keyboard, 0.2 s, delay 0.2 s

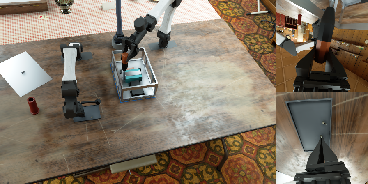R -183 1295 854, 4 100 1, 37 0 -93, 2. L 26 1109 1120, -53 34 -77, 82 0 -57, 34. Camera 2071, 7 78 63, 100 -9 0

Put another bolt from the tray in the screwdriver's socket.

R> x2 L> d1 f2 x10
